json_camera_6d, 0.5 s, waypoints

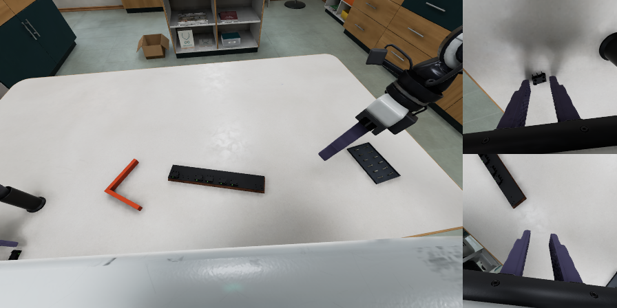R 247 -7 439, -33 54 77, 75 -35 56, 34. L -567 248 431, 30 56 77, 9 -83 56, 35. Base. Camera 529, 0 -56 -83
{"right": {"position": [0.247, -0.007, 0.439], "rotation": [-0.577, -0.763, 0.291, 0.748, -0.350, 0.564], "gripper": 0.034}, "left": {"position": [-0.567, 0.248, 0.431], "rotation": [-0.949, 0.102, 0.297, 0.086, -0.825, 0.558], "gripper": 0.035}, "base": [0.000, 0.000, 0.000]}

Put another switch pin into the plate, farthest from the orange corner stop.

{"right": {"position": [0.246, -0.007, 0.439], "rotation": [-0.577, -0.763, 0.291, 0.748, -0.350, 0.564], "gripper": 0.034}, "left": {"position": [-0.560, 0.257, 0.443], "rotation": [-0.950, 0.105, 0.295, 0.082, -0.826, 0.558], "gripper": 0.035}, "base": [0.000, 0.000, 0.000]}
